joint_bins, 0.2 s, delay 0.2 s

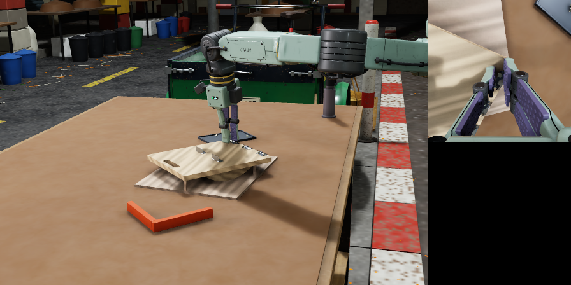R joints -53 98 93 89 73 84 -18, 771 47 62, -5 -15 -99, -28 -95 16, 12. Torso joints 609. Base. Camera 386 1511 483, 27 -92 -28, -96 -27 -2

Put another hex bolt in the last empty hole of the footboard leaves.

128 129 127 127 127 129 128 44 128 128 128 128
